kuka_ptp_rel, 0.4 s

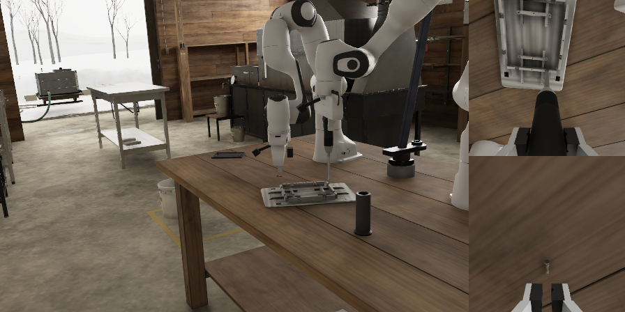R joints -20 15 24 162 -56 8 -86, 374 -265 38, 0 -1 -100, -59 -81 1, 9. L joints 30 -7 25 143 3 43 33, 330 -17 233, 3 -1 -100, -34 -94 0, 32. Camera 1281 1202 523, -42 -87 -24, -89 45 -6

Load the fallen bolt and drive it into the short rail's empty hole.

R: PTP_REL {A1 1.59, A2 1.16, A3 -2.09, A4 -0.78, A5 -2.89, A6 -0.38, A7 2.37}
R: GRIP(9.3)
L: GRIP(0.3)
